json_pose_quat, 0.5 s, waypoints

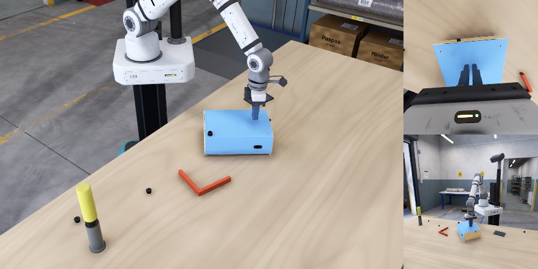R 483 420 125, 0 0 -100, 100 -6 0, 7. Base. Camera 1716 123 978, -80 6 -60, 8 100 0
{"arm": {"position": [0.483, 0.420, 0.125], "rotation": [0.001, 0.730, 0.684, 0.001], "gripper": 0.007}, "base": [0.000, 0.000, 0.000]}

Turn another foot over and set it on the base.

{"arm": {"position": [0.561, 0.300, 0.162], "rotation": [0.080, 0.715, 0.690, -0.075], "gripper": 0.029}}
